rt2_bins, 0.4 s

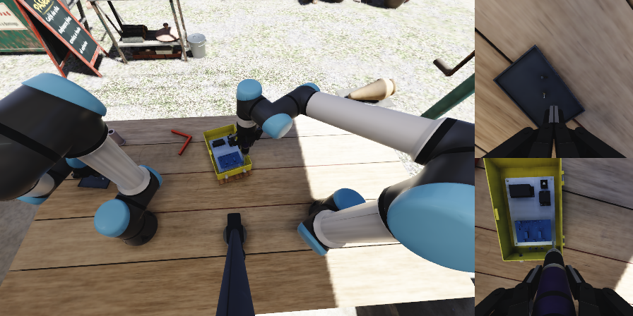R 339 -66 211, -1 0 -100, 24 -97 0, 44. L 317 666 54, 0 0 -100, 71 -71 0, 0. Camera -94 -4 847, 50 -3 -87, -6 -100 0

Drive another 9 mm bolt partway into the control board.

0 128 128 136 128 128 128 151 128 127 132 128 128 123 210
